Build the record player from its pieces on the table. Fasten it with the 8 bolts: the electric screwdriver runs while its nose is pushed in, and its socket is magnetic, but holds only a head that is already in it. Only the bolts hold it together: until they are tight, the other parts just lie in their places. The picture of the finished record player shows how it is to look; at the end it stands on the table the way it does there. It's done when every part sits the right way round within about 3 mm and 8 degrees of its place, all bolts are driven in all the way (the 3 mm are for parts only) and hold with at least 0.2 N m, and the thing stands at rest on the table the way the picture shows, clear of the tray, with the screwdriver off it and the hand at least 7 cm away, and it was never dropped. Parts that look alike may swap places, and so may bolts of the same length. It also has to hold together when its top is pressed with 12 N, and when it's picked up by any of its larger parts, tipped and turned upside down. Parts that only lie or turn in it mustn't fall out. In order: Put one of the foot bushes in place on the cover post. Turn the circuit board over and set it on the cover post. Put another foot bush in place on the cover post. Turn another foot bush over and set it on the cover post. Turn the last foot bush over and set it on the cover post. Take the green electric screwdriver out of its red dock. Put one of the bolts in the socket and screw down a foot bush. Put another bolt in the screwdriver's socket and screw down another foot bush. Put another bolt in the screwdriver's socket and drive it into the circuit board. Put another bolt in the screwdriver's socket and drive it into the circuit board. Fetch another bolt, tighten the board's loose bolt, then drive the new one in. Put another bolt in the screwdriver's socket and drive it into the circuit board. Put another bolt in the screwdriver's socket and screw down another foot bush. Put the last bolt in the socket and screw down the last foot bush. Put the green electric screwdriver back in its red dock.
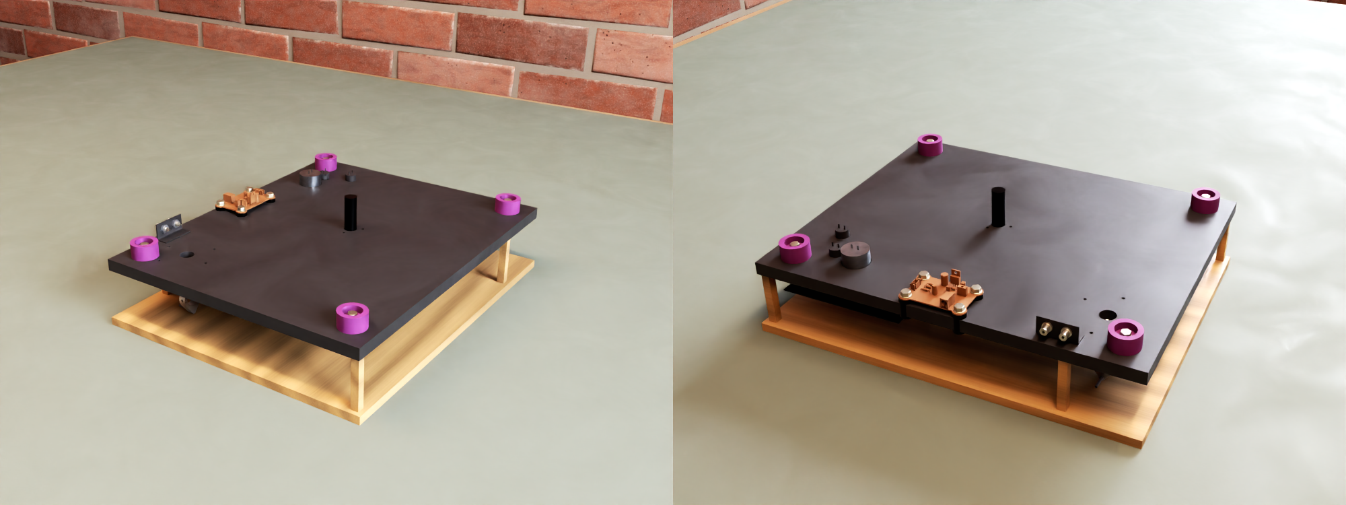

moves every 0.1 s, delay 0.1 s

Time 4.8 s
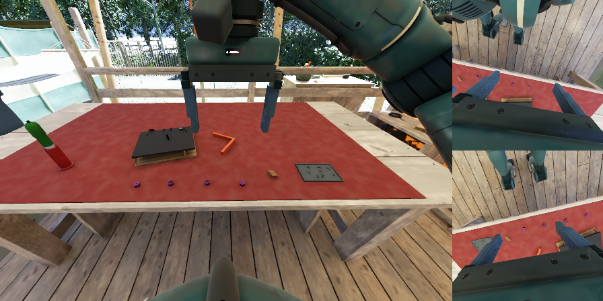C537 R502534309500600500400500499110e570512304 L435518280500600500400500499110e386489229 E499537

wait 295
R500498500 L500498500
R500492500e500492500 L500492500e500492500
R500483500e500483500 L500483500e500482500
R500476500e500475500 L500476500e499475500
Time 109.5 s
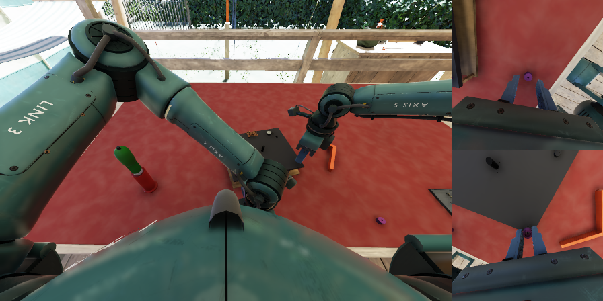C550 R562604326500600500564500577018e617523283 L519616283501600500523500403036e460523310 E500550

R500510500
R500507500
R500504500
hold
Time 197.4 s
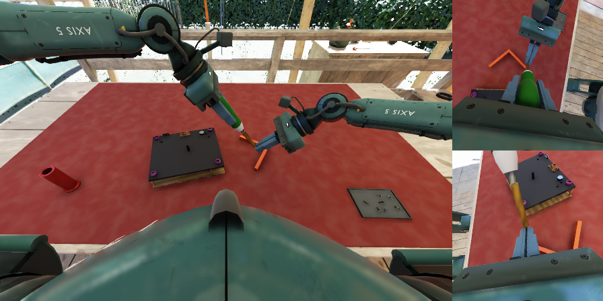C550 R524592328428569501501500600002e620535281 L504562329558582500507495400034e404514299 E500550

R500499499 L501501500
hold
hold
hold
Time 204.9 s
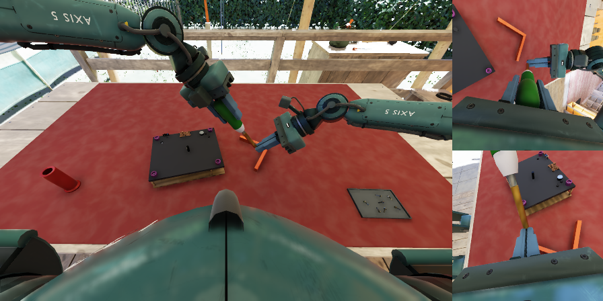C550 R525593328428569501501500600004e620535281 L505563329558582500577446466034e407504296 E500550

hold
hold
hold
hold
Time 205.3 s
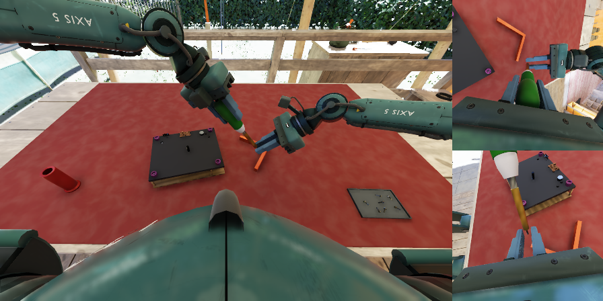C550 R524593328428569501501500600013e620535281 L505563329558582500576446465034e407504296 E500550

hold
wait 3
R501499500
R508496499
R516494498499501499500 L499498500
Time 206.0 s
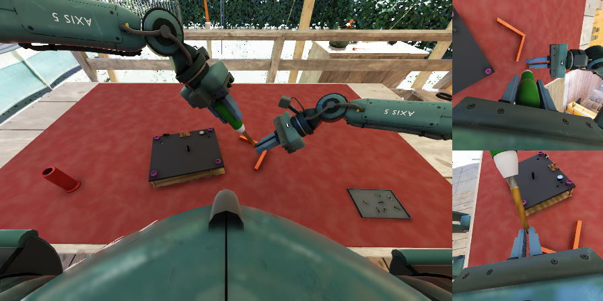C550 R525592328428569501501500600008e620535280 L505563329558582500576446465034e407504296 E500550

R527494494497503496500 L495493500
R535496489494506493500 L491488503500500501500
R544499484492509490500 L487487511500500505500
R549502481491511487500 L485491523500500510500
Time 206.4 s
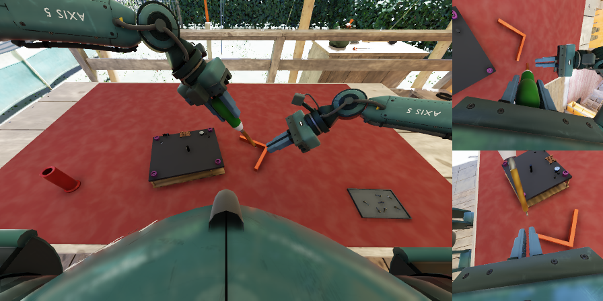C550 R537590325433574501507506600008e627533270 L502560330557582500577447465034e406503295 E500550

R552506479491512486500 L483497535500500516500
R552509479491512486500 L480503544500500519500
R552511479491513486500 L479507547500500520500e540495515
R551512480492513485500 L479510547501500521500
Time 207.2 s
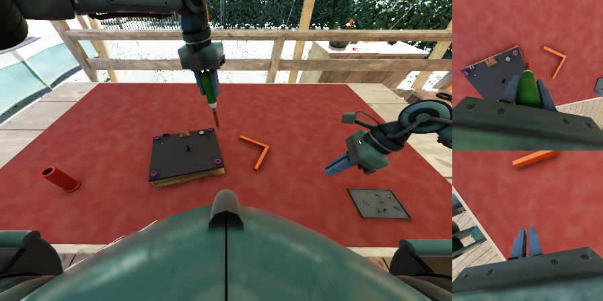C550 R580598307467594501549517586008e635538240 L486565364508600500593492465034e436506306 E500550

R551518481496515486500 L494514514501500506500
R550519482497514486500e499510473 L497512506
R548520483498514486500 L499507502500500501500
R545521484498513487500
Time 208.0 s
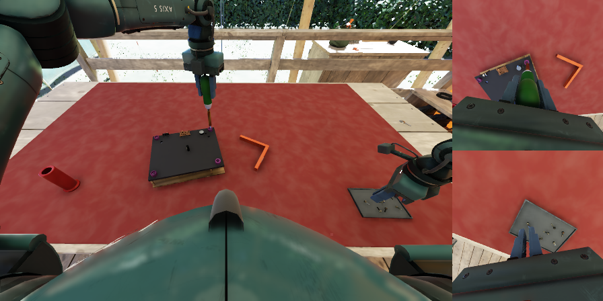C550 R615614294499600500578501562008e634543223 L484570370501600500594499465034e440509308 E500550

R501510499
hold
hold
hold
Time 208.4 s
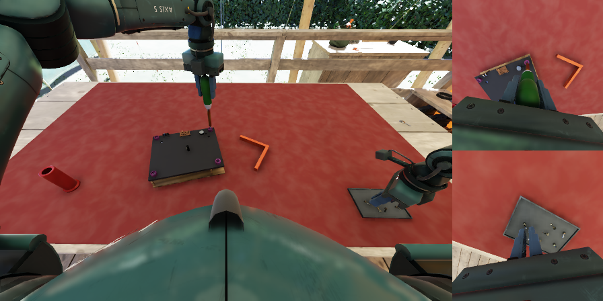C550 R615617294499600500578500562008e634542224 L484570370501600500594499465034e440509308 E500550

hold
hold
hold
hold
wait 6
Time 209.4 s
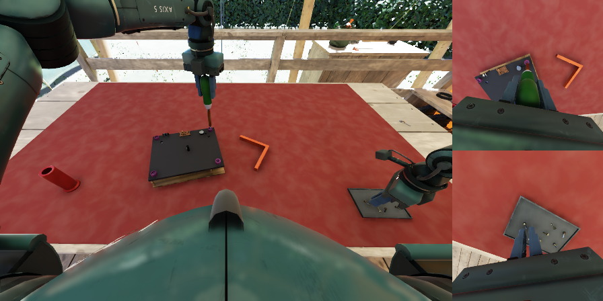C550 R615617294499600500578500562008e634542224 L484570370501600500594499465034e440509308 E500550

hold
hold
hold
hold
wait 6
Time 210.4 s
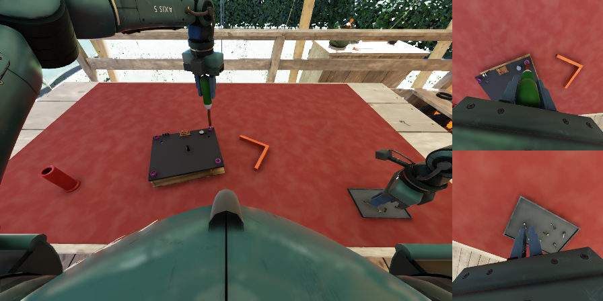C550 R615617294499600500578500562008e634542224 L484570370501600500594499465034e440509308 E500550

hold
hold
hold
hold
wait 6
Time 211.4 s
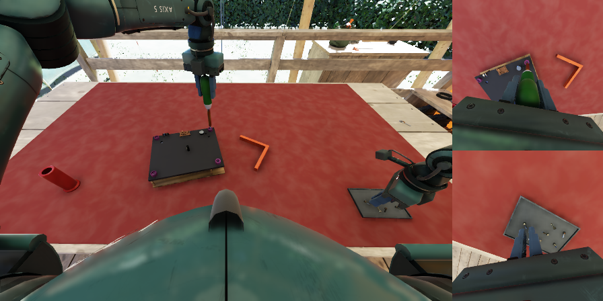C550 R615617294499600500578500562008e634542224 L484570370501600500594499465034e440509308 E500550

hold
hold
hold
hold
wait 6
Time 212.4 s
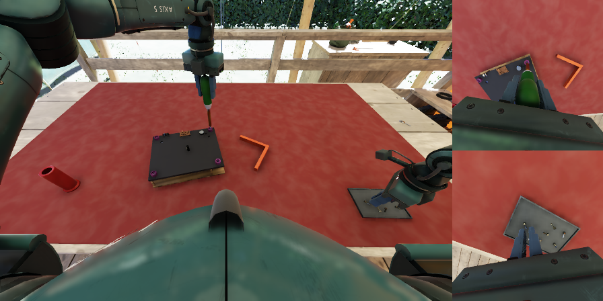C550 R615617294499600500578500562008e634542224 L484570370501600500594499465034e440509308 E500550

hold
hold
hold
hold
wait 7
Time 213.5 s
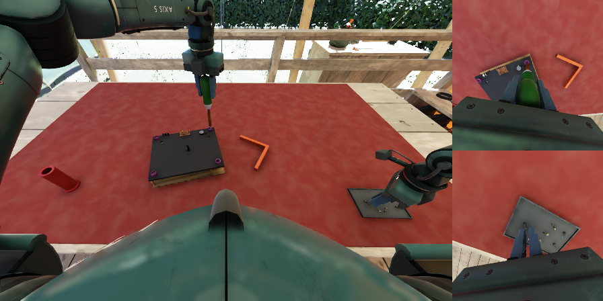C550 R615617294499600500578500562008e634542224 L484570370501600500594499465034e440509308 E500550

hold
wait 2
R499503500500498500500 L499501500
R499507499500494500500 L498505500
R499510498500493500500 L498505500
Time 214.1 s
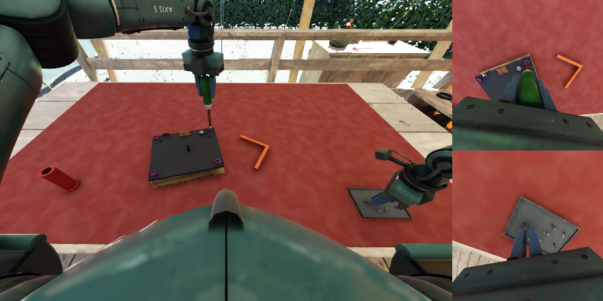C550 R615618294499600500577500564008e634542224 L484571370501600500594499465034e440510308 E500550

R500510499500496500500 L499502500
R500508499
R500506500
hold
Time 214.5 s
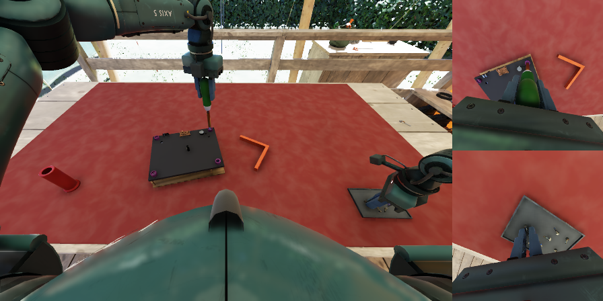C550 R615622294499600500573500568008e634542225 L483572370501600500594499465034e440510308 E500550

R500501500
R500501500500499500492
hold
R500501499500500500500
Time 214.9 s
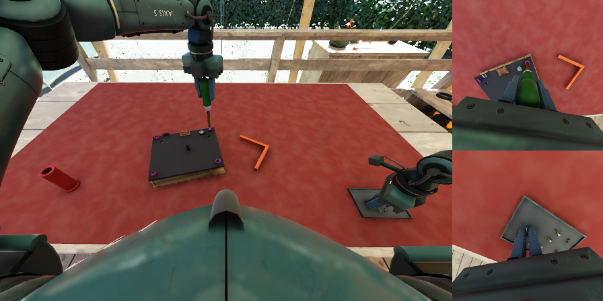C550 R615622294500600500573500569003e634542226 L483572370501600500594499465034e440510308 E500550

R500501499
hold
hold
hold
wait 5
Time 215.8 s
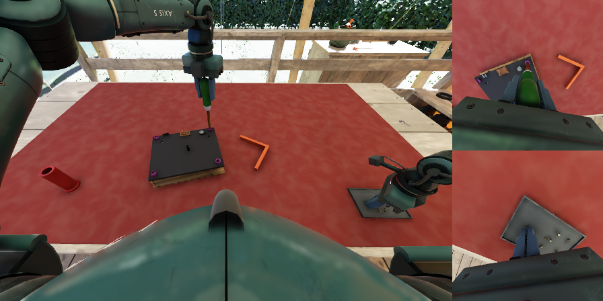C550 R615622294500600500573500568002e634542225 L483572370501600500594499465034e440510308 E500550

hold
hold
hold
hold
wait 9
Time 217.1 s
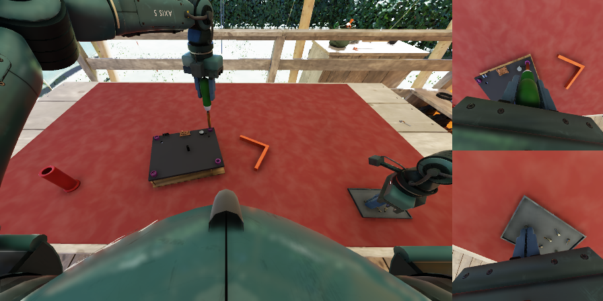C550 R615622294500600500573500568002e634542225 L483572370501600500594499465034e440510308 E500550

hold
hold
hold
hold
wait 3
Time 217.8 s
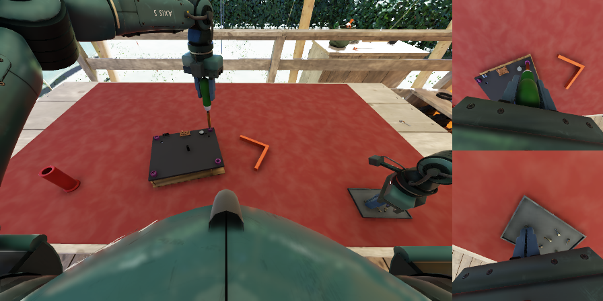C550 R615622294500600500573500568002e634542225 L483572370501600500594499465034e440510308 E500550

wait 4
L500499501
L500500501
L500502500
L500503500
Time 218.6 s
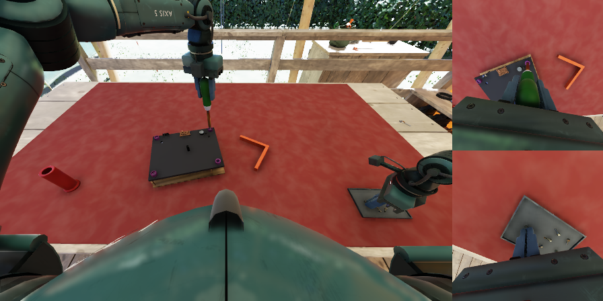C550 R615622294500600500573500568002e634542225 L483572370501600500594499465034e440510308 E500550

L500504500
L500504500
L500503500
L500502500
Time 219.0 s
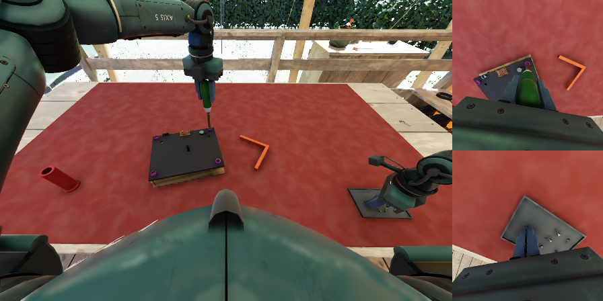C550 R615622294500600500573500568002e634542225 L483574370501600500594499465034e440511309 E500550

L500502500
R500500500 L500499500
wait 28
L501500499
hold
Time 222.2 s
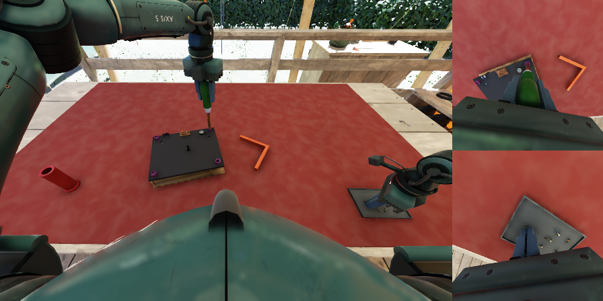C550 R615622294500600500573500568002e634542225 L483574370501600500594499465034e440511309 E500550

L501501499
hold
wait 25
L500502499
L500505499
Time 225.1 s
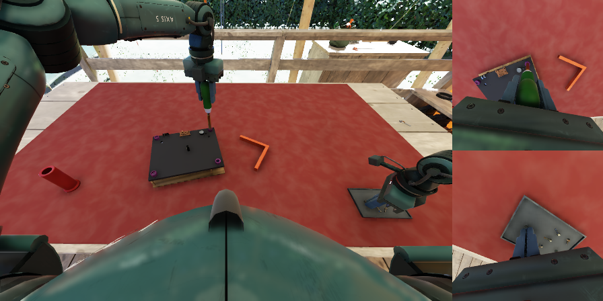C550 R615622294500600500573500568002e634542226 L484575370500600500594500465034e440511309 E500550

L500507500
L500507500
L500506500
hold
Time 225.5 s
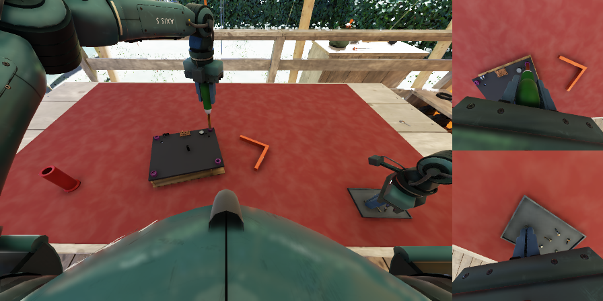C550 R615622294500600500573500568002e634542226 L483576370501600501594500465034e440512309 E500550

L500506500
hold
L500506500
hold
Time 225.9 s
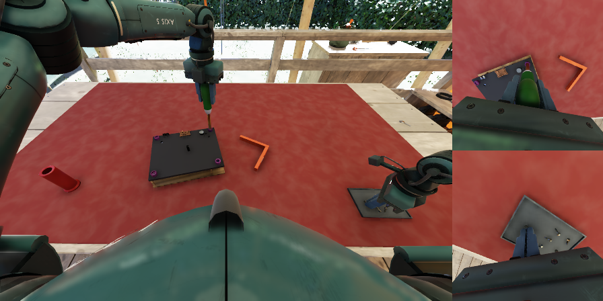C550 R615622294500600500573500568002e634542226 L483576370501600501594500465034e440512309 E500550

hold
L500506500
hold
L500506500
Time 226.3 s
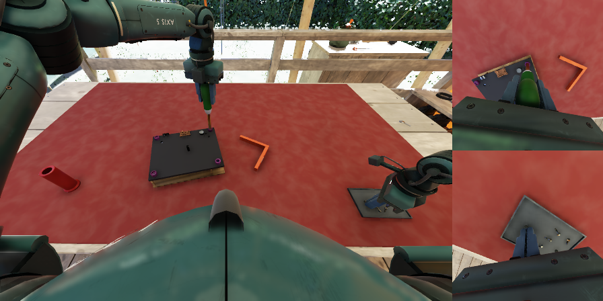C550 R615622294500600500573500568002e634542226 L483576370501600501594500465034e440512309 E500550

hold
L500507500
hold
hold
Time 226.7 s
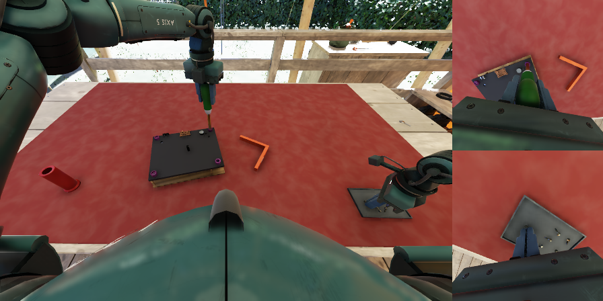C550 R615622294500600500573500568002e634542226 L483576370501600501594500465034e440512309 E500550

hold
hold
hold
hold
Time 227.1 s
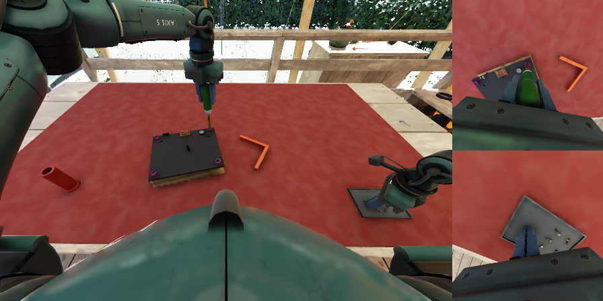C550 R615622294500600500573500568002e634542226 L483576370501600501594500465034e440512309 E500550

hold
hold
L500506500
hold
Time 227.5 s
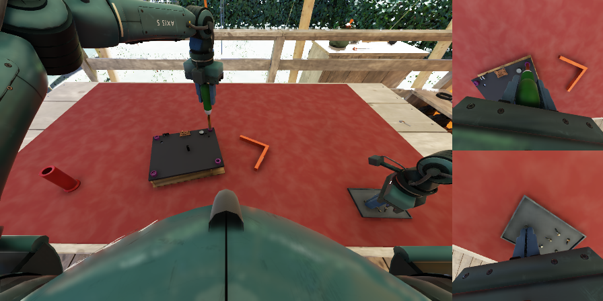C550 R615622294500600500573500568002e634542226 L483576370501600500594500465034e440512309 E500550

L500506500
hold
L500507500
hold
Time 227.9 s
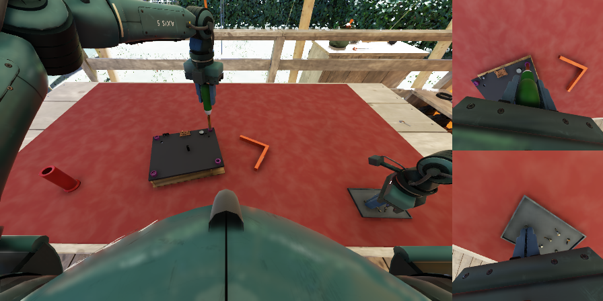C550 R615622294500600500573500568002e634542226 L483577370501600500594500465034e440512309 E500550

L500506500
hold
hold
L500506500
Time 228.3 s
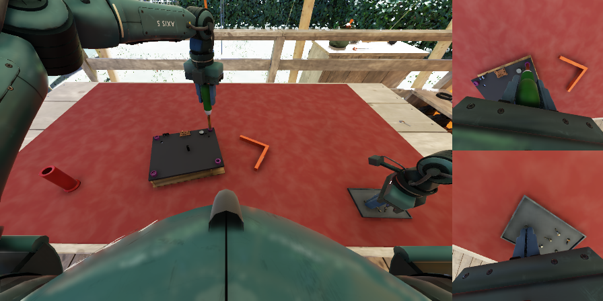C550 R615622294500600500573500568002e634542226 L483577370501600500594500465034e440512309 E500550

hold
L500506500
hold
hold
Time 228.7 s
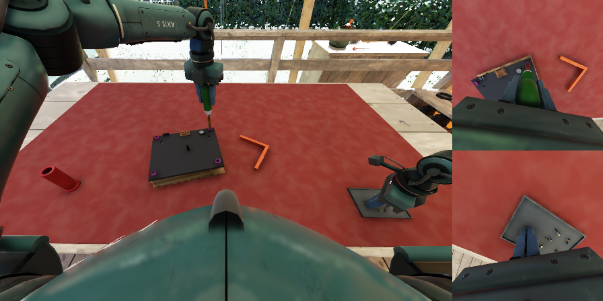C550 R615622294500600500573500568002e634542226 L483577370501600501594500465034e440512309 E500550

hold
hold
L500506500
hold
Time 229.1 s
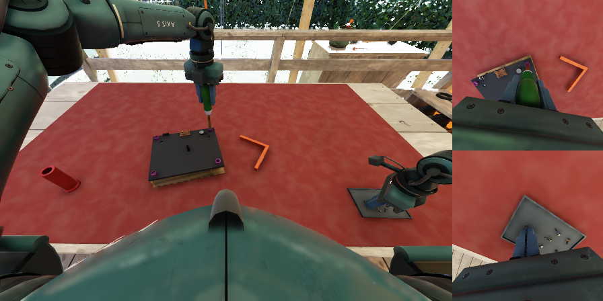C550 R615622294500600500573500568002e634542226 L483577370501600501594500465034e439512309 E500550

R500499500 L500505500
R500495500 L500502500
R500491500 L500498500499499500500
R500489500 L500497500
R500488500 L500498500500498500500
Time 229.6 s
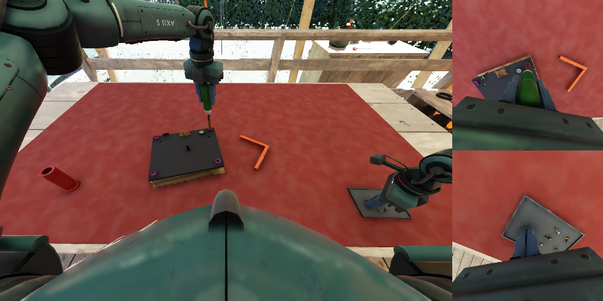C550 R615619294500600500573500568002e634542224 L483576370501600500594500466034e440512309 E500550

R500488500 L500499499500497500500
R500489500 L500498499500496500500
L501498500499501500500
L501498500499504500500
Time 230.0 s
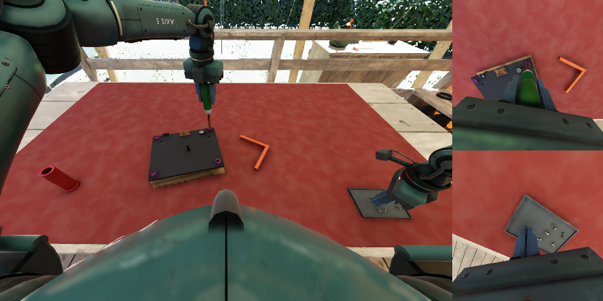C550 R615614294500600500573500568002e634542223 L484576370500600500595500469034e440512309 E500550

L501497499500502500500
L500496499500498499500
L500494500
L500494500
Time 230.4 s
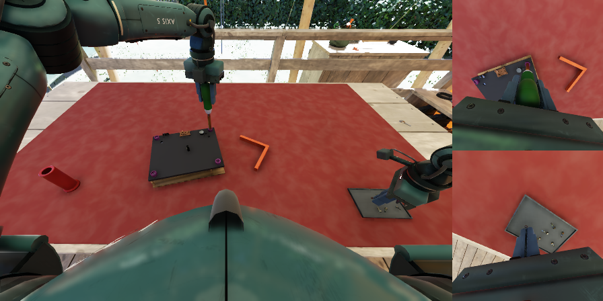C550 R615615294500600500573500568002e634542223 L484575370501600500595499468034e440511309 E500550

R500500500
hold
hold
hold
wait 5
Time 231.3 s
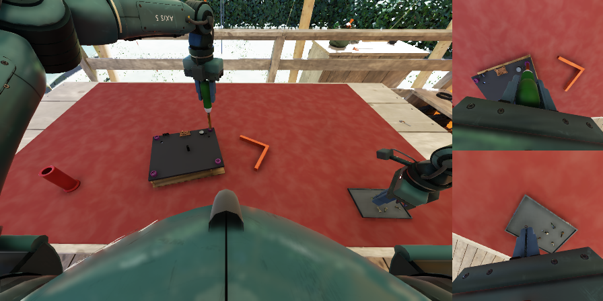C550 R615615294500600500573500568002e634542223 L484574370501600500595499468034e440511309 E500550

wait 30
R498499500 L500497499
R491496503500498502500 L500490498
R482491507500495505500 L502483494500500498500
R471487511501492508500 L507477484500499493500
R462484514501490510500 L512476473500499487500
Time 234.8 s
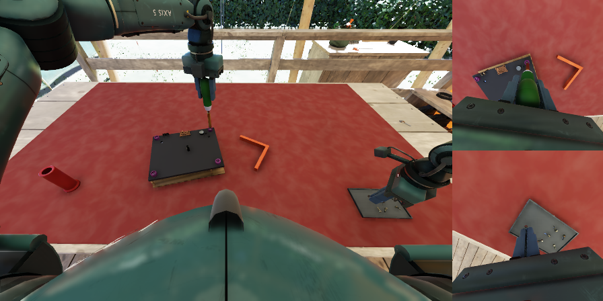C550 R610612296495600500570504572002e634542226 L484570368503600500595497468034e436507307 E500550

R455482517501489511500 L516477462500498483500
R452481519502488512500 L518480454499498480500
R451482519503488513500 L519482450499498479500e454490480
R450482520503488514500 L520483450499498478500
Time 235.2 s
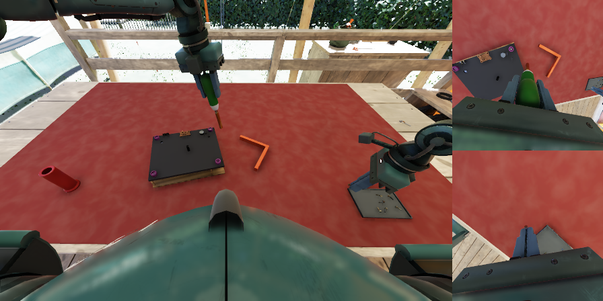C550 R591604303479598500555512583002e635539238 L491561351528596500592473471034e417501300 E500550

R450484520504488513500 L519487454498499480500
R449486520505488513500 L517493460498499482500
R448487519505488514500e494490534 L515500470499499487500
R447487518506488514500 L512506481499499492500
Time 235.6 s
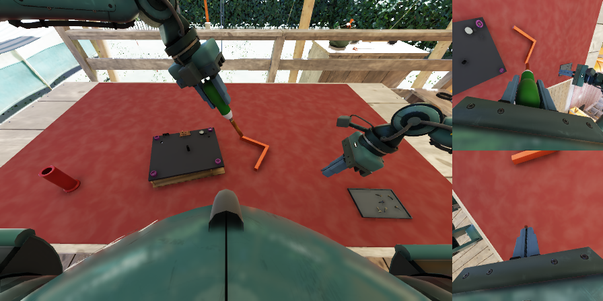C550 R569598312460592500537515592002e633536252 L499557333553585500581449473034e405502294 E500550

R448489518507488514500 L510510491499500496500
R448492518507488514500e488496534 L508511497
R448492519508489514500 L505505499500500499500
R449494519508490513500 L501501500
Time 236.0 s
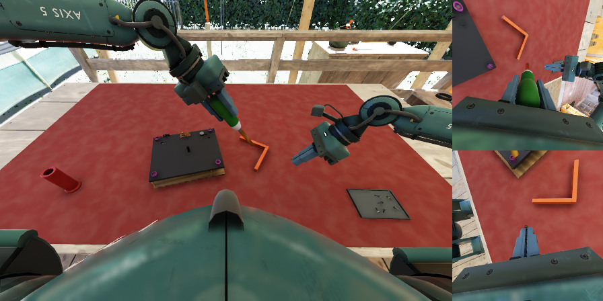C550 R547595319443582500517512598002e628535267 L503562329557582499579444474034e405505295 E500550

R453496517508491512500
R459498515508492511500
R470499511506495509500e488504519
R480499507504497506500
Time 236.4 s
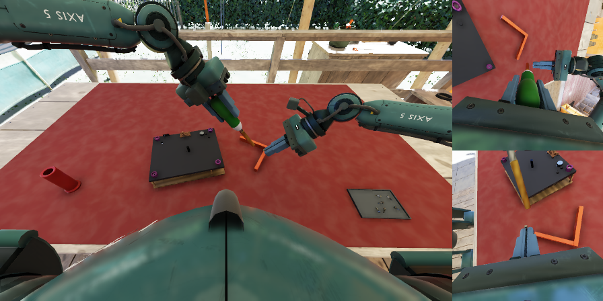C550 R528593326430571500503503600002e621537279 L503562329558582500579444474034e405505295 E500550

R491500503
hold
R500500500
hold
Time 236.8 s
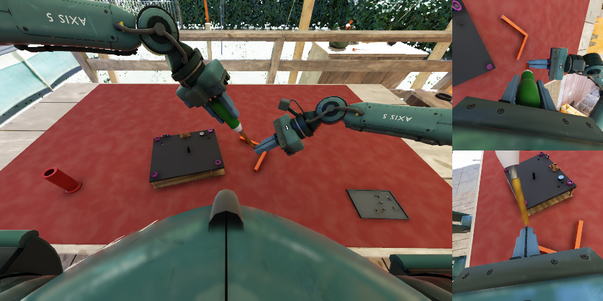C550 R524594327428569501501500600002e620538281 L503563329558582500579444474034e405505296 E500550

hold
R501499500
hold
R500500500
hold
R500500500
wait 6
